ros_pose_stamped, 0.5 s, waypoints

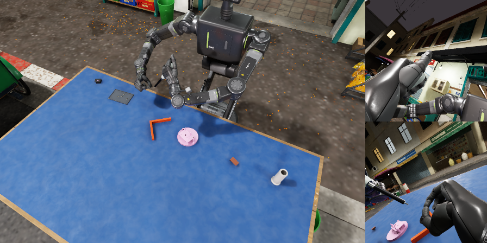R 465 -267 165, 30 92 -27, 91 -19 36, 0, tips 18 39 106, 19 51 107, 7 43 69, -10 41 62, -21 40 56. L 371 -128 356, -98 -16 15, -22 71 -67, 0, tips 65 -95 79, 21 -45 85, 5 -38 79, -11 -35 73, -29 -46 74. Base. Camera 1159 330 1065, -52 -28 -81, -46 89 -1
right_pose: {position: {x: 0.4654, y: -0.2672, z: 0.1653}, orientation: {x: -0.543, y: -0.583, z: -0.548, w: 0.255}}
right_gripper: {position: 0.0000}
right_thumb: {thumb_x: 0.0178, thumb_y: 0.0390, thumb_z: 0.1061}
right_index: {index_x: 0.0193, index_y: 0.0505, index_z: 0.1072}
right_middle: {middle_x: 0.0065, middle_y: 0.0431, middle_z: 0.0694}
right_ring: {ring_x: -0.0097, ring_y: 0.0409, ring_z: 0.0621}
right_little: {little_x: -0.0215, little_y: 0.0403, little_z: 0.0558}
left_pose: {position: {x: 0.3711, y: -0.1285, z: 0.3562}, orientation: {x: -0.185, y: -0.625, z: 0.332, w: 0.682}}
left_gripper: {position: 0.0000}
left_thumb: {thumb_x: 0.0654, thumb_y: -0.0950, thumb_z: 0.0790}
left_index: {index_x: 0.0214, index_y: -0.0448, index_z: 0.0848}
left_middle: {middle_x: 0.0051, middle_y: -0.0384, middle_z: 0.0790}
left_ring: {ring_x: -0.0108, ring_y: -0.0345, ring_z: 0.0733}
left_little: {little_x: -0.0289, little_y: -0.0457, little_z: 0.0743}
base: {forward: 0.0000, left: 0.0000, turn_left: 0.000}

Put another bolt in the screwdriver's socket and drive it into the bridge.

right_pose: {position: {x: 0.4651, y: -0.2673, z: 0.1655}, orientation: {x: -0.543, y: -0.583, z: -0.548, w: 0.255}}
right_thumb: {thumb_x: 0.0178, thumb_y: 0.0399, thumb_z: 0.1050}
right_index: {index_x: 0.0192, index_y: 0.0502, index_z: 0.1067}
right_middle: {middle_x: 0.0064, middle_y: 0.0433, middle_z: 0.0697}
right_ring: {ring_x: -0.0097, ring_y: 0.0409, ring_z: 0.0615}
right_little: {little_x: -0.0213, little_y: 0.0403, little_z: 0.0558}
left_pose: {position: {x: 0.3705, y: -0.1286, z: 0.3569}, orientation: {x: -0.187, y: -0.627, z: 0.332, w: 0.680}}
left_thumb: {thumb_x: 0.0634, thumb_y: -0.0962, thumb_z: 0.0798}
left_index: {index_x: 0.0214, index_y: -0.0438, index_z: 0.0798}
left_middle: {middle_x: 0.0051, middle_y: -0.0384, middle_z: 0.0730}
left_ring: {ring_x: -0.0109, ring_y: -0.0349, ring_z: 0.0697}
left_little: {little_x: -0.0289, little_y: -0.0453, little_z: 0.0727}
base: {forward: -0.0060, left: 0.0185, turn_left: 0.000}
